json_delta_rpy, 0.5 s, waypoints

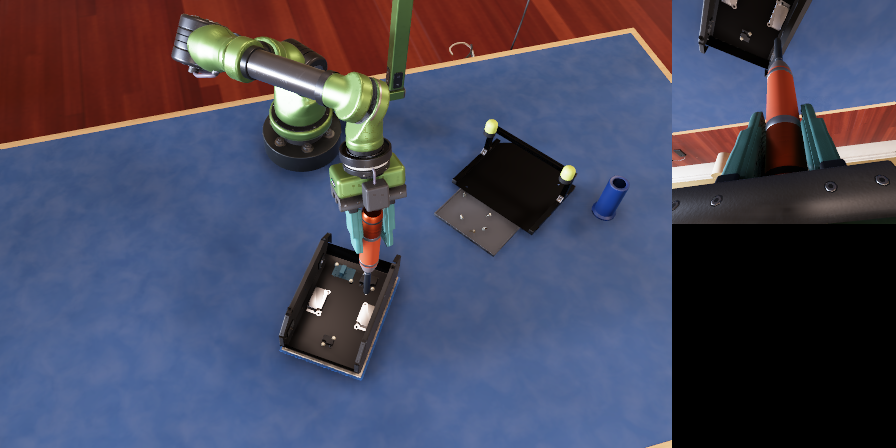R 465 7 292, 35 0 -94, -3 100 -1, 35. Camera 962 -178 1086, -55 15 -82, 26 97 0

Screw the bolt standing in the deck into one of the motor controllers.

{"arm": {"position": {"x": 9.6, "y": -16.5, "z": -72.5}, "rotation": {"roll": 0.0, "pitch": 0.0, "yaw": -2.4}, "grip": 0.26}}
